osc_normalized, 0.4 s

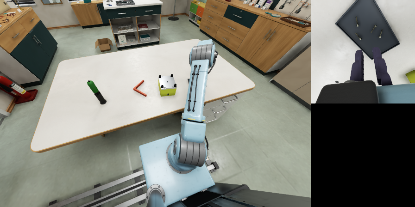R 569 -403 846, -7 -6 -100, -71 70 1, 17. Base. Camera 9 163 1407, 55 -17 -82, -30 -95 0

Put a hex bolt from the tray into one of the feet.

[-0.052, -0.174, -0.291, 0.098, -0.118, -0.073, 0.54, 0.000, 0.000, 0.000]
